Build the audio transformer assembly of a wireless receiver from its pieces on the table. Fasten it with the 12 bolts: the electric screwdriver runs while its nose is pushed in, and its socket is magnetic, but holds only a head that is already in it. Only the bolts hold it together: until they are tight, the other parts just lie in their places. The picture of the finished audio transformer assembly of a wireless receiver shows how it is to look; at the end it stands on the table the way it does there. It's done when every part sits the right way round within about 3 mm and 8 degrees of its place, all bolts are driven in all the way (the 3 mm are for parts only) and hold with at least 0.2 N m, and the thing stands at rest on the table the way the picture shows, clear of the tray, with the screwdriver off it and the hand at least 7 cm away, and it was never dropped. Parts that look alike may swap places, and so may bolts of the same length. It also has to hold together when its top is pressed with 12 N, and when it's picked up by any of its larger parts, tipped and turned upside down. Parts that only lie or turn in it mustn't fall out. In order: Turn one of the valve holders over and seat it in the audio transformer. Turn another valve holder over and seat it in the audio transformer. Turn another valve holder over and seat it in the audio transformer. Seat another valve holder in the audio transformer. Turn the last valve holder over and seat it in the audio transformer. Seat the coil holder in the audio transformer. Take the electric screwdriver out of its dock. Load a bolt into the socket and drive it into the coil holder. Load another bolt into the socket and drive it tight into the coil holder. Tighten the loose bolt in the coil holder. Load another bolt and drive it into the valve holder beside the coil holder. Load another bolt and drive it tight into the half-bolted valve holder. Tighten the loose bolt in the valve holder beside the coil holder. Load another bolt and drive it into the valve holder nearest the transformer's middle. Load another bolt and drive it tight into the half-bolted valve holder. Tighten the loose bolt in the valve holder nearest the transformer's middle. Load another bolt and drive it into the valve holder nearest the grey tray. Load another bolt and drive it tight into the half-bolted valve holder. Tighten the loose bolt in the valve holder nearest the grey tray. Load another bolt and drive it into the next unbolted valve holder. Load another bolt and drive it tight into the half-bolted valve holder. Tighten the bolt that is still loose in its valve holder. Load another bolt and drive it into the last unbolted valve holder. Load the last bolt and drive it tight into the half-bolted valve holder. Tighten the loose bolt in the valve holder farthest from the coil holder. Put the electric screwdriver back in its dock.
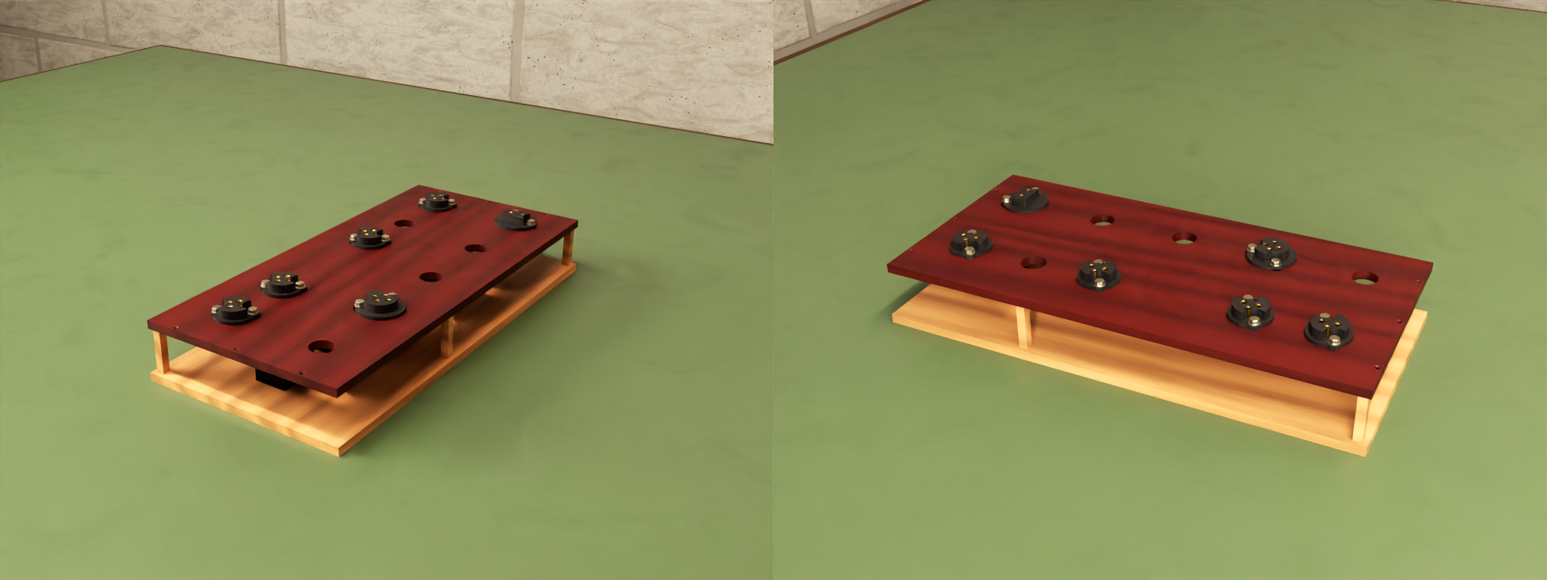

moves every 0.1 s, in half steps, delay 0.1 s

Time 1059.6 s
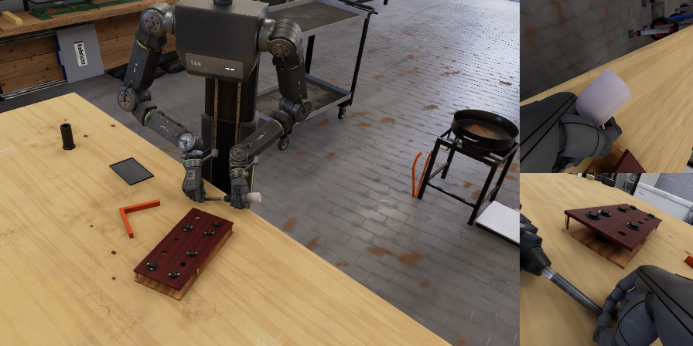C535 R470758575536593491477500403000t515533590i516544591m506537555r492536548l482535544e401701647 L501745553479489403461410518000t530445585i517469559m505471559r492474555l482475553e547699646

L502498499
L506498499
Rt501503499i500498499 L513496498
Rt500501500i500499500 L516494496
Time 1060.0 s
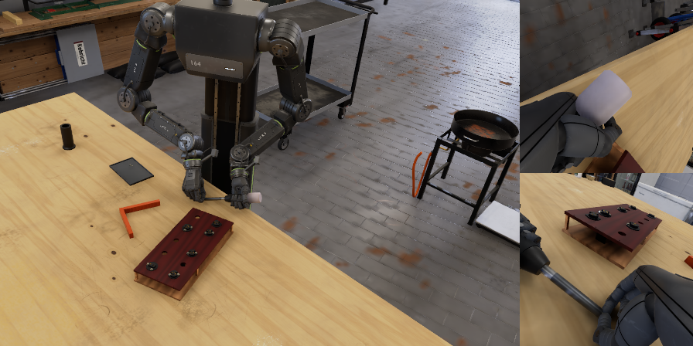C535 R470758575536593491477500403000t514533590i516543591m506537555r492536548l482535544e401701647 L502744553479489403461410518000t530445585i517469559m505471558r492474555l482475553e548699646

Rt500499500i500501500 L521490496
Rt500498500i500502500 L521490496
L516492496
L510496497500498500500
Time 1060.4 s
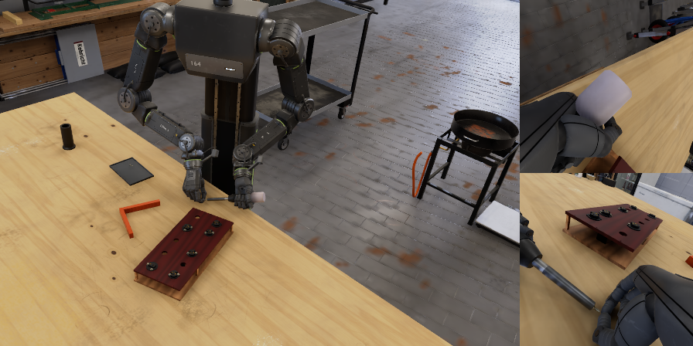C535 R470758575536593491477500403000t515532590i516544591m506537555r492536548l482535544e401702646 L505743553480489403460410519000t530445585i517469558m505471558r492474555l482475553e550698647

Rt499498500
Ri499502501
Rt499498501 Lr499491487
Rt499498501
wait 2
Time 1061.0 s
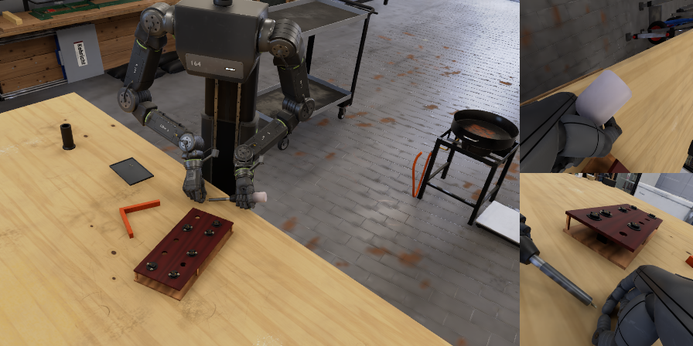C535 R471758575536593491477500403000t514531590i516545591m506537555r492536548l482535544e401702646 L506743552481488403460410519000t530445585i517469558m505471558r493474555l482475553e550698647

Lt498496498
hold
Rt499498501i499502501
Lr499491488
Lm499492490
hold
hold
Lt499496498
Rt500498501
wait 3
Lm500492490
hold
Lt499496497
hold
Ri500501501
hold
hold
Rt499499501
hold
R501500502 L503494501
R501498502 L504490500
